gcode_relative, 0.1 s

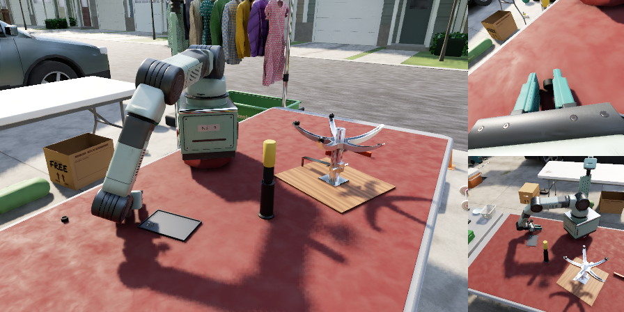R -267 -303 21, 9 90 -43, 100 -10 0, 25. Camera -134 -1239 548, 18 90 -40, 98 -19 1

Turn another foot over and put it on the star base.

G4 P0
